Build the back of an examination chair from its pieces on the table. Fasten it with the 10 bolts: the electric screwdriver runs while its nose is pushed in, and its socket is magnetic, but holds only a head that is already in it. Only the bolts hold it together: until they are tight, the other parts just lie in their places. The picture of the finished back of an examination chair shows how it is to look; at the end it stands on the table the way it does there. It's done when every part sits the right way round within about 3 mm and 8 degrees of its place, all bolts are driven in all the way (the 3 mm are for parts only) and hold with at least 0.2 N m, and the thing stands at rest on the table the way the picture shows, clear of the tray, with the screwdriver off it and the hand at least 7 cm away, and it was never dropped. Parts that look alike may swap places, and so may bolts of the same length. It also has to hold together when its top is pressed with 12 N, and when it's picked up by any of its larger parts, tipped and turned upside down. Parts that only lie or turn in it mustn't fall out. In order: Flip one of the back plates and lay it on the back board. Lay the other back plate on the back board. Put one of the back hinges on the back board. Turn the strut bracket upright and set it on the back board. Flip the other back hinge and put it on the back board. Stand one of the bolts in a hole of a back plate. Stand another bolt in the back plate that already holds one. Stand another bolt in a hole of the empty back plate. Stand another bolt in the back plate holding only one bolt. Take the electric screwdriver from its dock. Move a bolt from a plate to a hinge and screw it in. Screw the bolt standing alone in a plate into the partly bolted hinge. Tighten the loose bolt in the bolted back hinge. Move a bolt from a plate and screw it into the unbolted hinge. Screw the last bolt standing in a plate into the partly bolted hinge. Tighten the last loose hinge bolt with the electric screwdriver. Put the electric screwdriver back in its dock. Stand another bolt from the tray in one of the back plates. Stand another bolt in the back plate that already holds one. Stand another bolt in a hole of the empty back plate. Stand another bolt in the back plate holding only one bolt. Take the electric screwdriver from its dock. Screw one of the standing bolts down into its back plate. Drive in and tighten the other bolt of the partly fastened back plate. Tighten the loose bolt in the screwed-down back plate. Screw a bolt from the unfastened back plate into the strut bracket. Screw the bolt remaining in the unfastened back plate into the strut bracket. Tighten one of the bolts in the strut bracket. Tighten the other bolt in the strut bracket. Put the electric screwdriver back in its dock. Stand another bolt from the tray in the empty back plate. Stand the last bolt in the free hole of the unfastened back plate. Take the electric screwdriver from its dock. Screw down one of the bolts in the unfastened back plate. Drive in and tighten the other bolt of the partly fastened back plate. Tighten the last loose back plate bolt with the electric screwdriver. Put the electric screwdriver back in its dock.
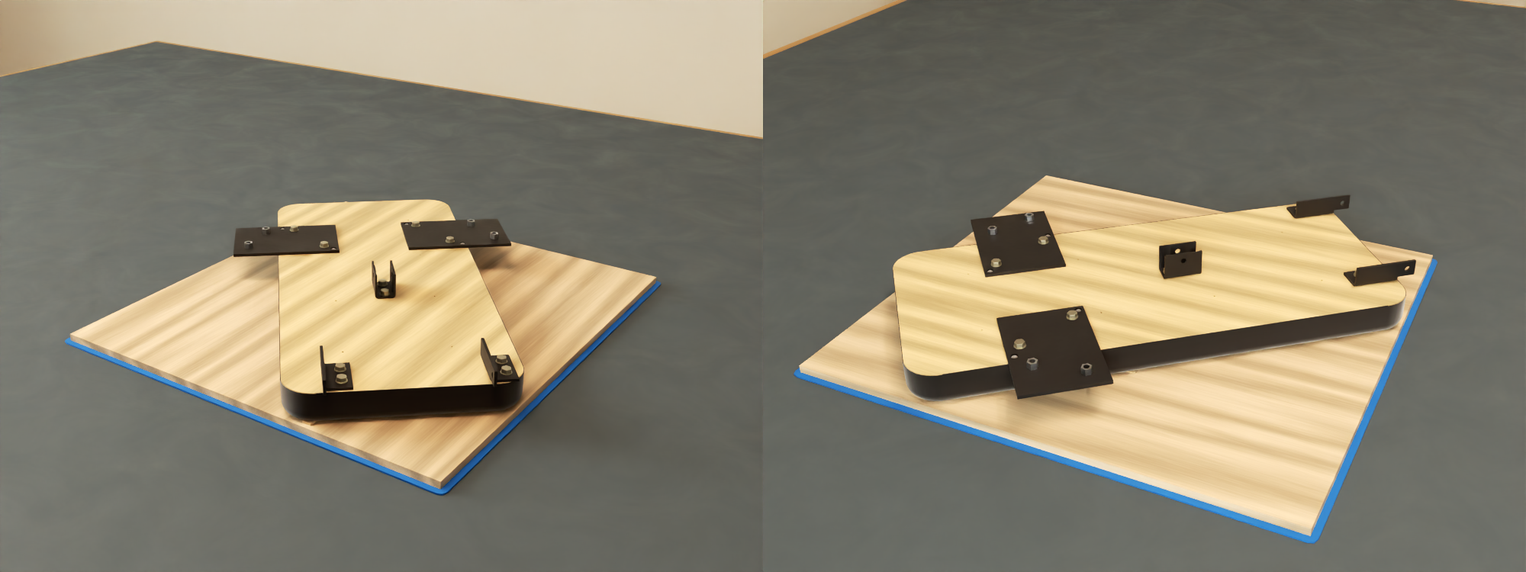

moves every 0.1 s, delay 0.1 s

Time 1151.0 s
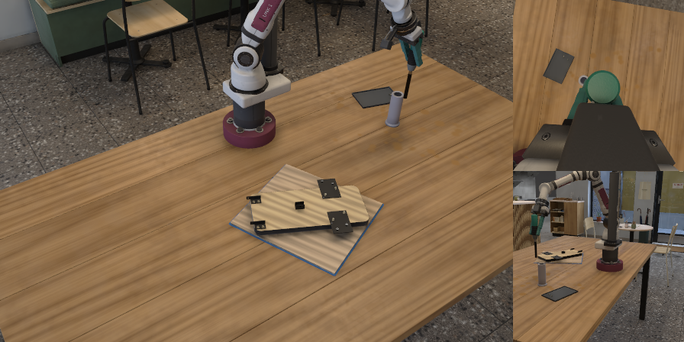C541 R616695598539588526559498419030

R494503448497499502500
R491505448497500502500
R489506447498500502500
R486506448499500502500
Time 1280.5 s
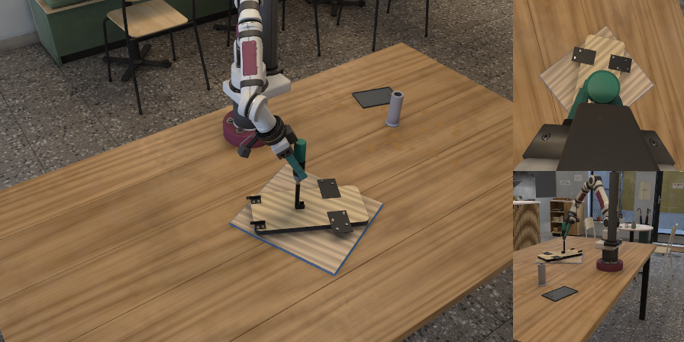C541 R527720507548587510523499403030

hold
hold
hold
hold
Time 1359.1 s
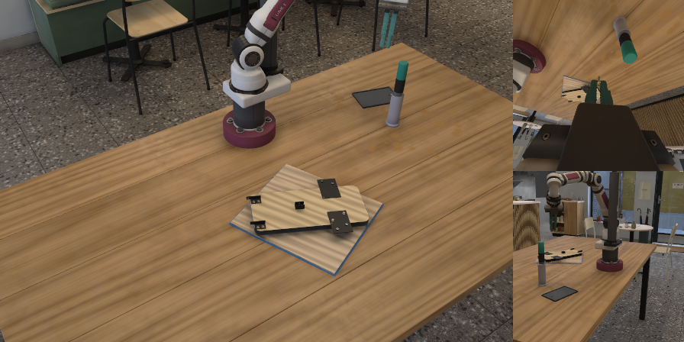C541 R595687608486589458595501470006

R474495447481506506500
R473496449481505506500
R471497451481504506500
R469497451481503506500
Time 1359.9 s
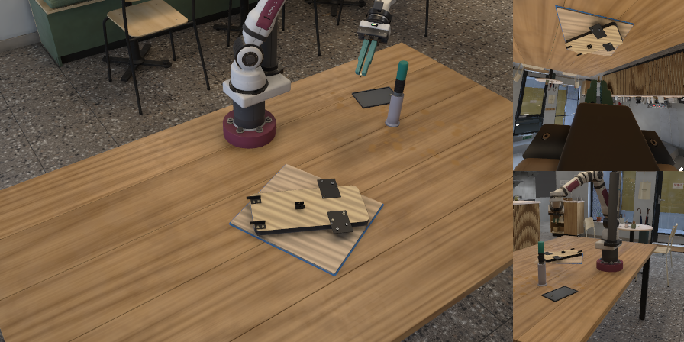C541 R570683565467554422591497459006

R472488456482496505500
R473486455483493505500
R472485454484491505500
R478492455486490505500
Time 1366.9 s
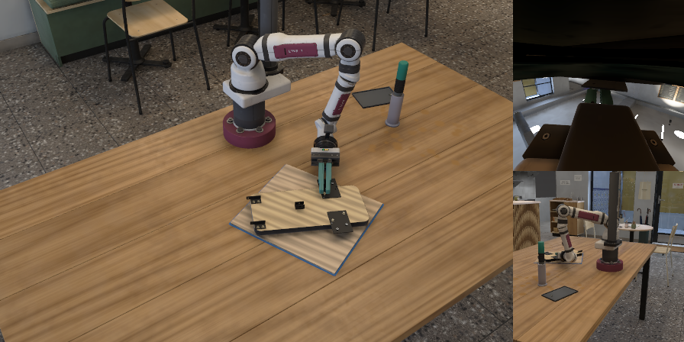C541 R548746520491514401599495490006

hold
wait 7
R500502500
R499500499
R500500500
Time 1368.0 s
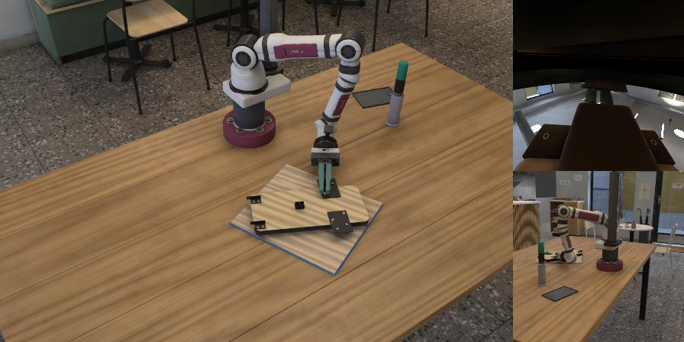C541 R548746520491514401599495490006

R502500501
R502501501
R501502501
R500503500
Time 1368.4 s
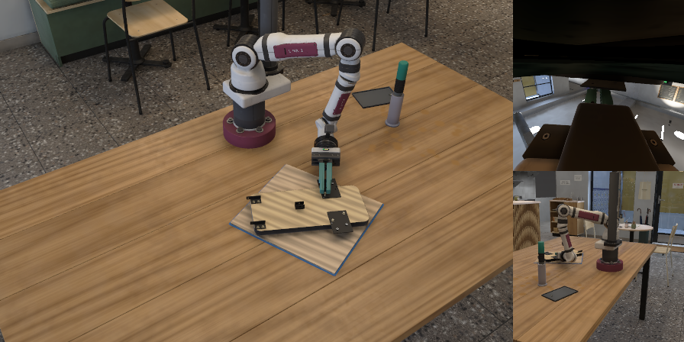C541 R548746520491515401599495490006

R500503500
hold
hold
hold
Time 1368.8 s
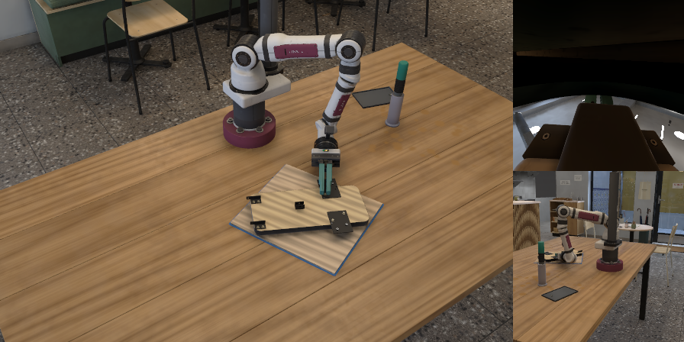C541 R548748520491515401599495491006

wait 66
R500500500500500500514
R500500500500500500504
hold
hold
hold
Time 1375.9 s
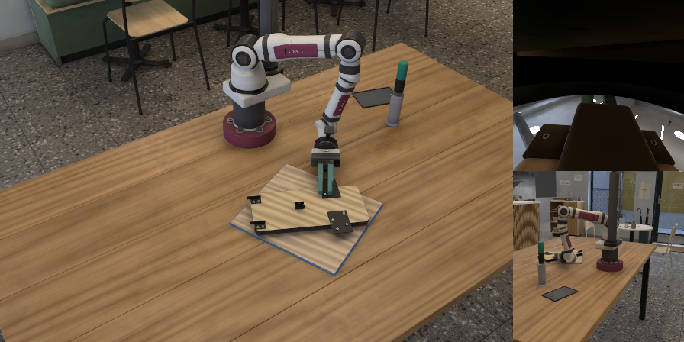C541 R548748520491515401599495491010

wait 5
R500498501
R500493503
R501485503500500500504
R503474501
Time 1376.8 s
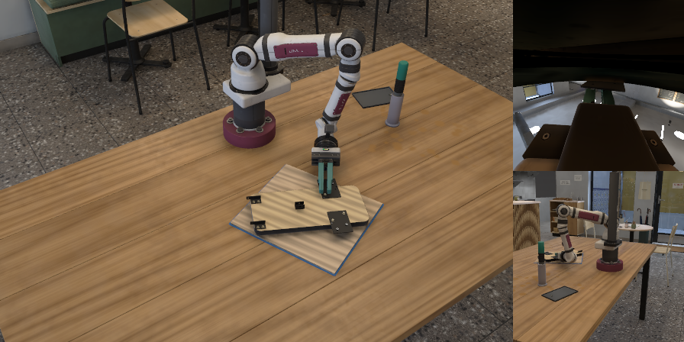C541 R548746520491515401599495491010

R505465499499501500500
R507457499498502500497
R506451500498502499500
R504448502498502499500
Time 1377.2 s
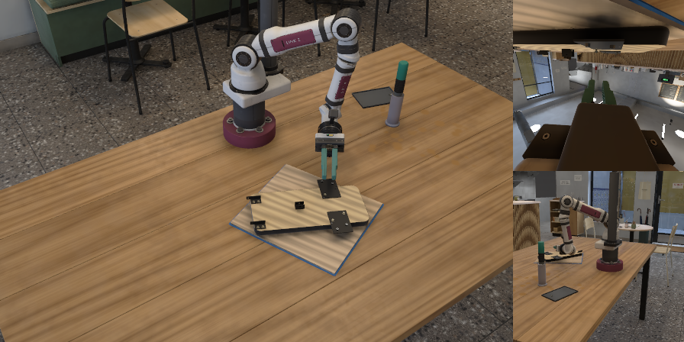C541 R550732521490514402599495489014

R502447506498503498500
R500447511499504497500
R498452517500507495500
R498462524501510492500
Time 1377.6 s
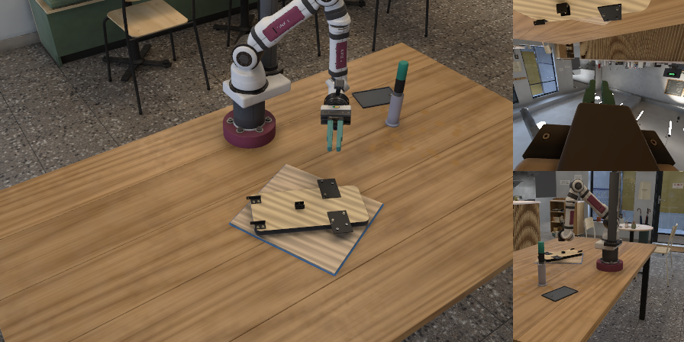C541 R551709523487514402599492486011

R501474529502512490500
R505488531504513489500
R510499533505513488500
R515504536507512488500
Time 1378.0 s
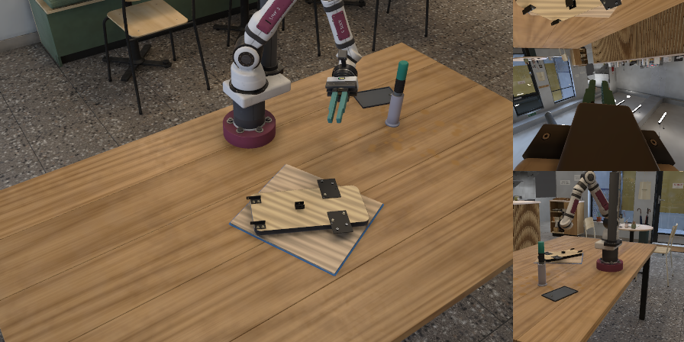C541 R551697534476520405594481472011

R519506538509511488500
R523505538511510488500
R526504537512508488500
R527503538513507488500
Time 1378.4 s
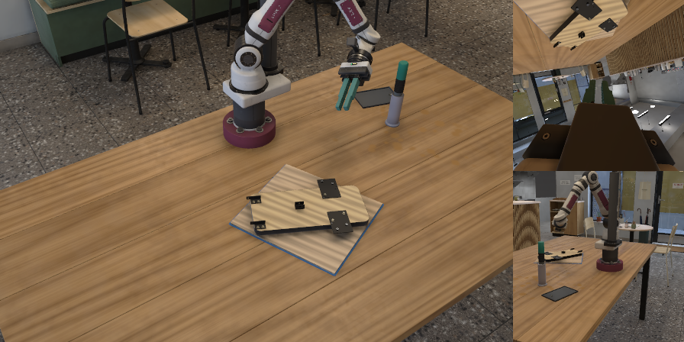C541 R559698551464539415581468452011

R528503540513506488500
R529504543514505488500
R528505546515504488500
R528505548515504488500
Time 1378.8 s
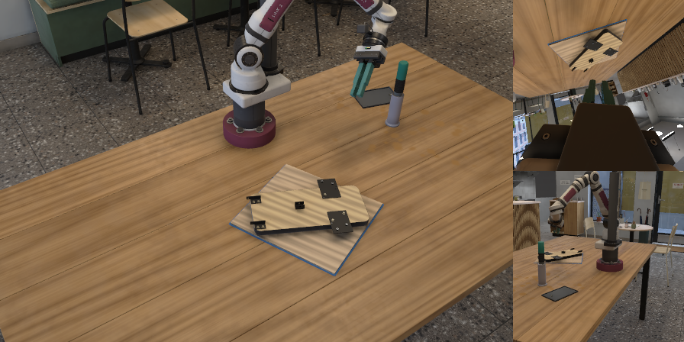C541 R571700568466560428570465438011

R528505548515503489500
R528505549516502490500
R528504550517501490500
R527503551516501490500
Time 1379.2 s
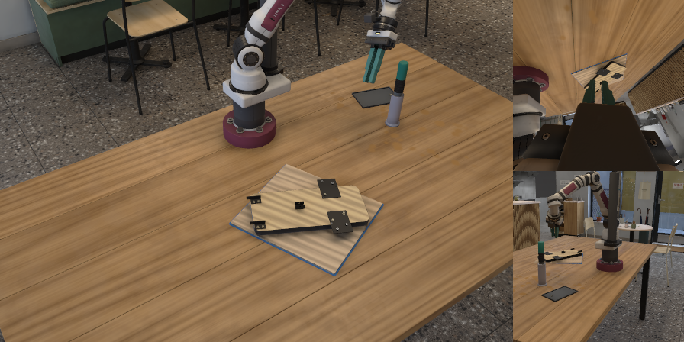C541 R583702589474579444562469428011

R526503551516500490500
R527504552516500490500
R528505552516500491500
R528508552516499491500
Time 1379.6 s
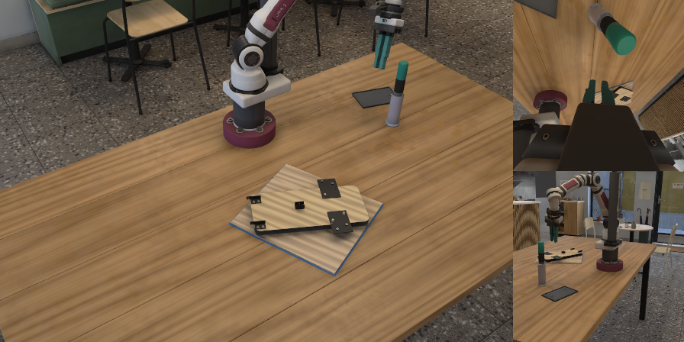C541 R594703610486592463558478422011

R527512550515499492500
R528517549514499493500
R527525546513499493500
R526533539511499494500
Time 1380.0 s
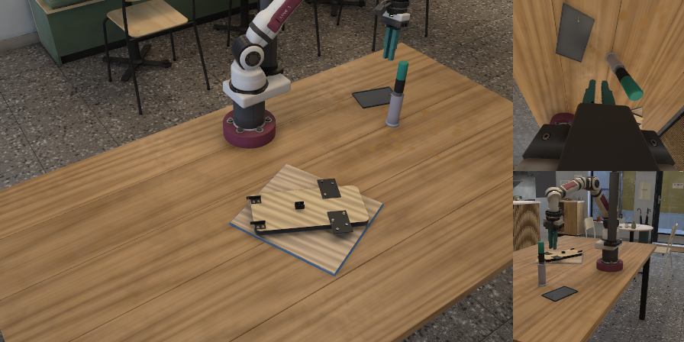C541 R604707629495598481557487419011

R524539534509500495500
R520544531508500495500
R515546526507500496500
R511547521506500497500
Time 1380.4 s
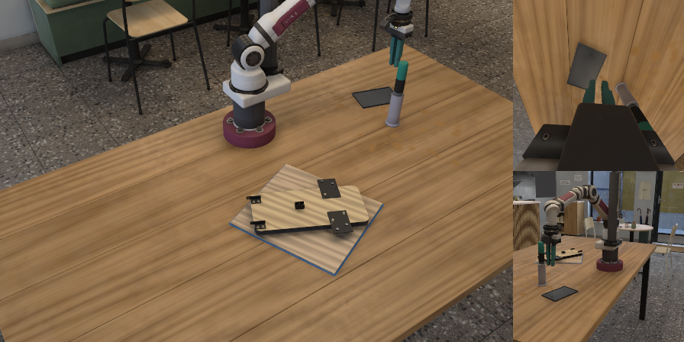C541 R615725647503600495557494418011

R508544516505501497500
R506538511504501497500
R504530507
R503521503502500499500
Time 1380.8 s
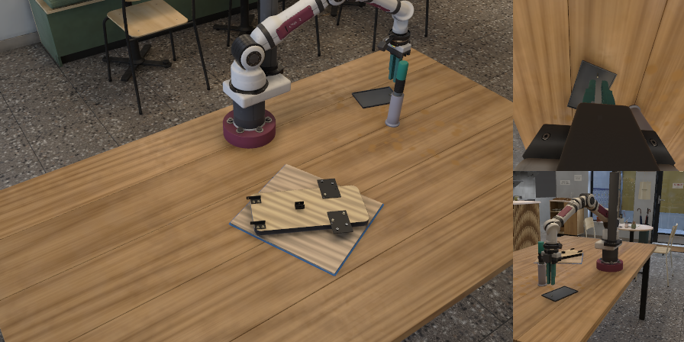C541 R619744654506600501556498417011

R501512501
R500505500
hold
hold
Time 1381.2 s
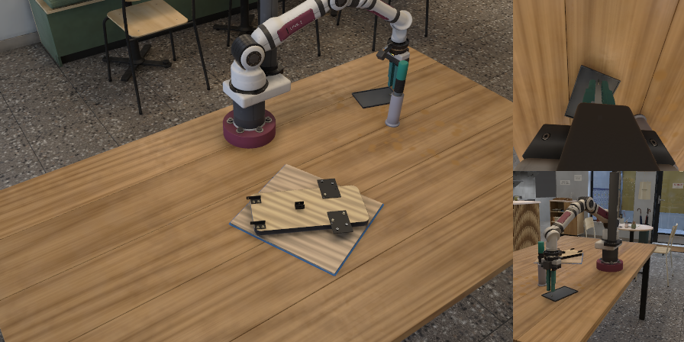C541 R619750655506600503556499417011

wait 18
R500501500
R498503499500499500500
R495505497500498500500
R493508494500497500500
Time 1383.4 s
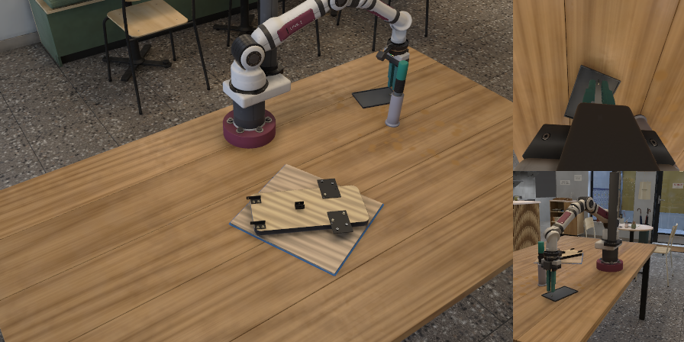C541 R619750654507600503556499417011

R493510494500496500500
R495512496500497500500
R497512498
R499509499500499500500
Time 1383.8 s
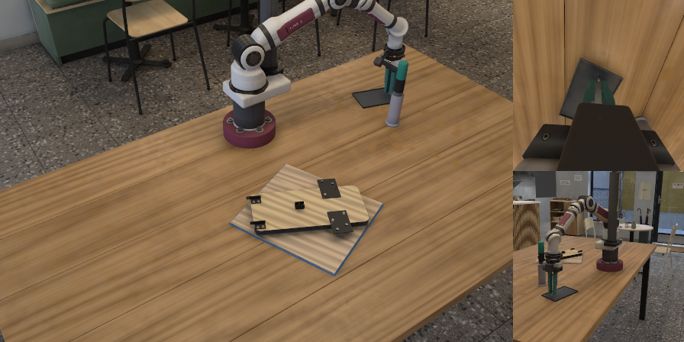C541 R616755652507600504560499420011

R501506500
hold
R500502500
R500502500500500500489
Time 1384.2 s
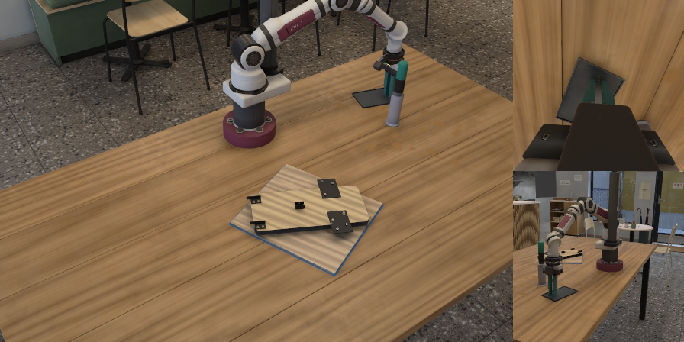C541 R616757652506600504561499421011

hold
hold
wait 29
R500501500
R500498500
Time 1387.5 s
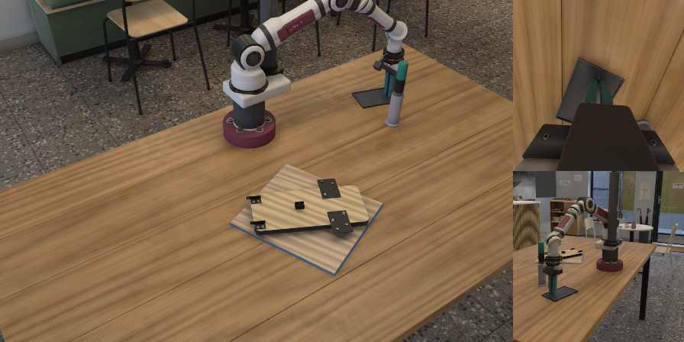C541 R616757652507600504561499421006

R500492500
R500484500
R500476499499499500500
R499465496
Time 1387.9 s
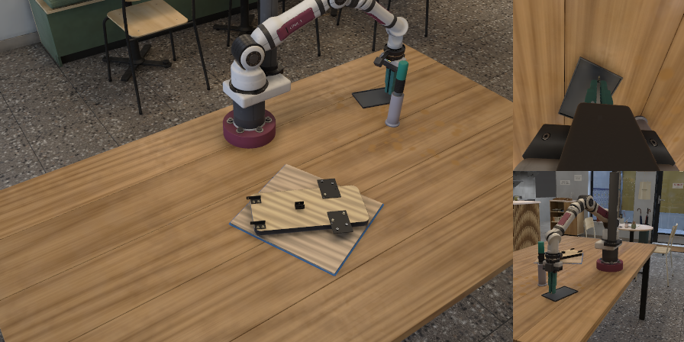C541 R616754652507600504561499421006

R498456494498499501500
R496450492498499502500
R493447490497499502500
R490448487497499502500
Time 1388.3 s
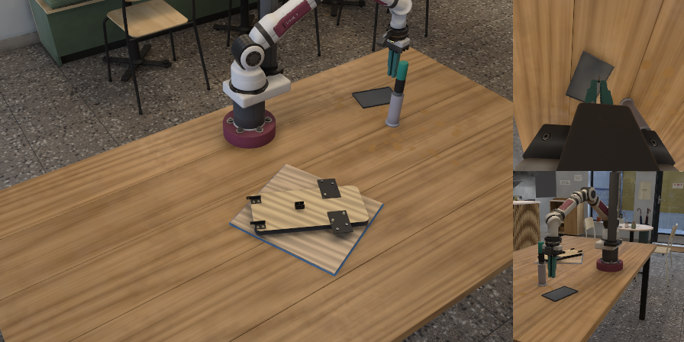C541 R615735650506600502562498422006

R489449485497499502500
R487451482497500502500
R485452480496500503500
R482453477495500503500
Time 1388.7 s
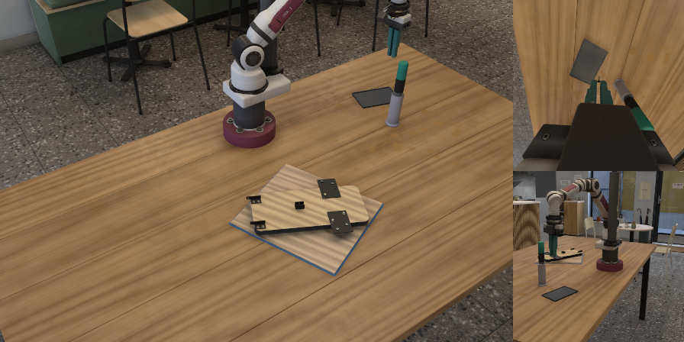C541 R611713643505600498563496423006

R480456473495501504500
R479460467493501505500
R478466462492501506500
R477476456490501507500
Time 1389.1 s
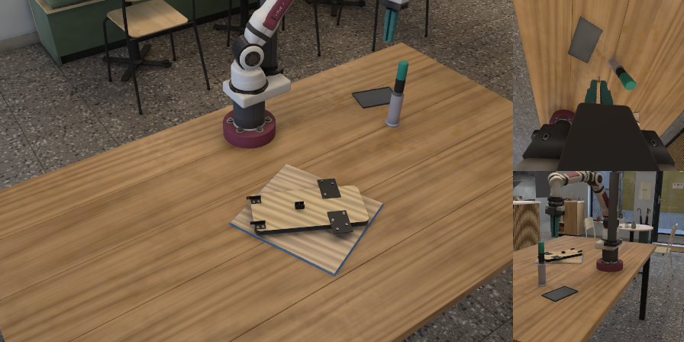C541 R602693632501600491563493423006

R476485450488501509500
R477493447487500511500
R478498446487500511500
R477499447487500511500
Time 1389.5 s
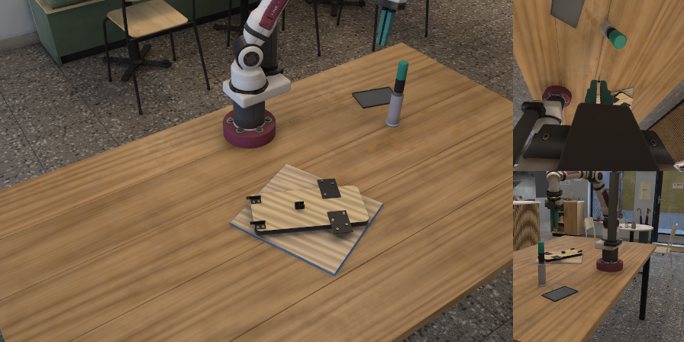C541 R591685609487596475564489424006

R475498448487500512500
R474498449487500513500
R473499449487501513500
R472499448487501514500
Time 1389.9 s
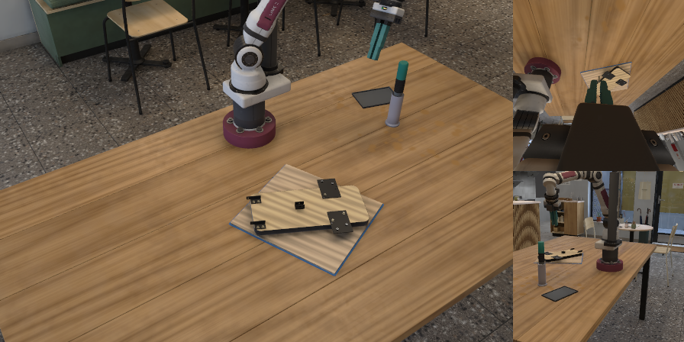C541 R581685586472587459566487426006

R471498449487500514500
R470497451488500515500
R469496452488500515500
R468494453488500516500
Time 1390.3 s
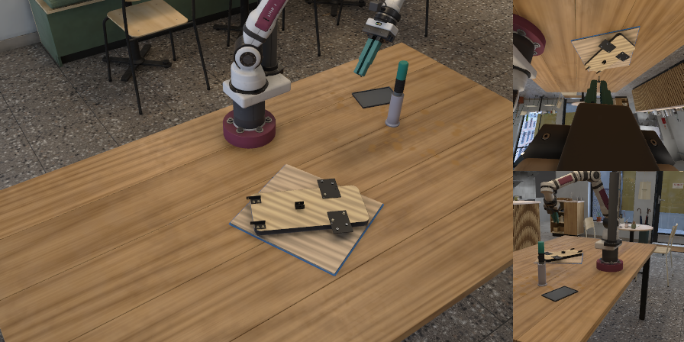C541 R568684565455571446568488428006

R469493454488500516500
R473496455489501516500
R480504457490501516500
R492521460491500514500
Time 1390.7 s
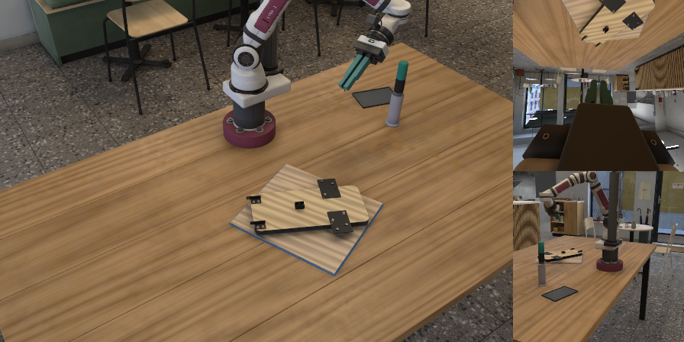C541 R556682545440549437569493428006

R502536465493499510500
R506544473495499506500
R507547480498498504500
R506550485499498502500
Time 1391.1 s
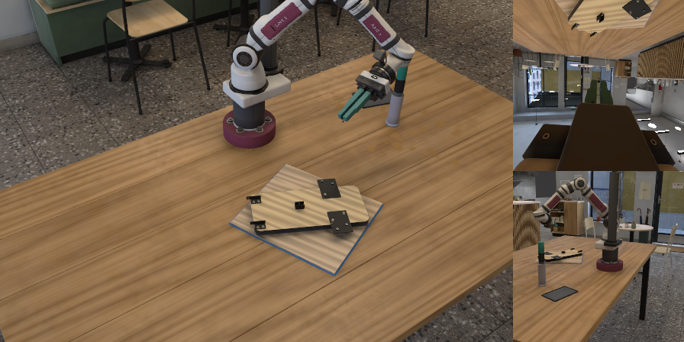C541 R557698532434534433570497429006

R505552487
R502553489500499500500
R499554492501500500500
R497553493
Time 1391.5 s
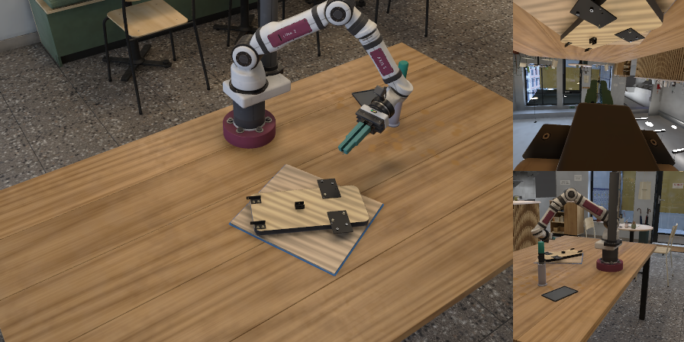C541 R558720527433531432570498429006

R495549494
R495542497
R496533499502500499500
R497524499
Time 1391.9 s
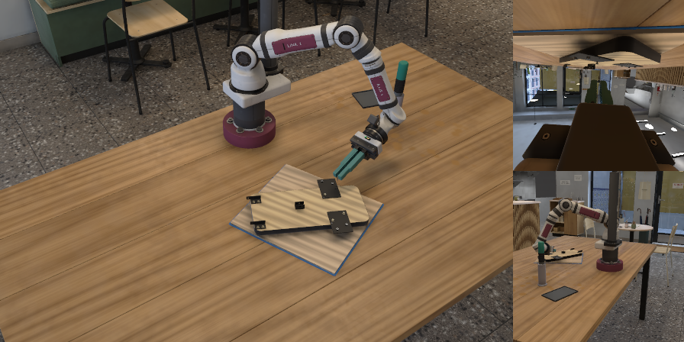C541 R556738525433531433570498429006

R498515500
hold
R500502500
hold
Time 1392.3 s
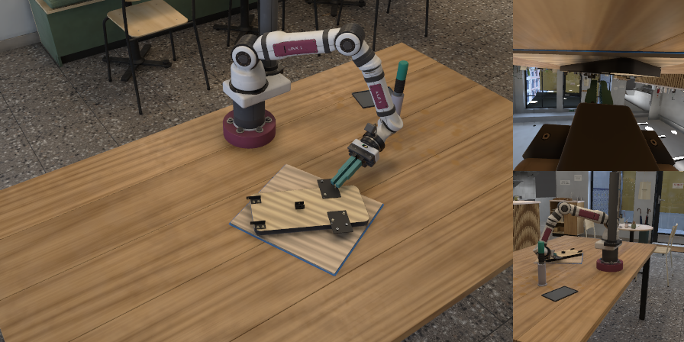C541 R555745525433533433570499429006

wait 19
R500501500
R500502500
R501504500
R501504500
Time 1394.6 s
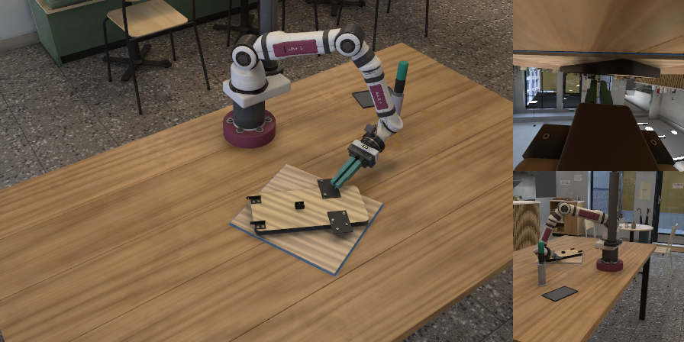C541 R555746525433533433570499429006

R501503500
hold
hold
hold
